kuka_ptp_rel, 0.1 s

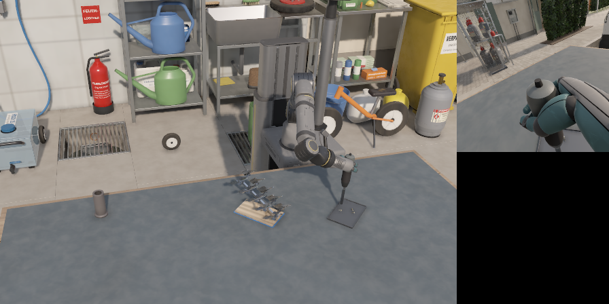R joints 26 35 7 81 53 89 -47, 479 17 934, -54 64 -54, 80 59 -10, 1, tips 13 30 103, 17 46 104, 4 42 103. Torso joints 429. Base. Camera 1722 -810 1843, -82 25 -52, 28 96 1

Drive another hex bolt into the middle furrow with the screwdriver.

GRIP(0.0)
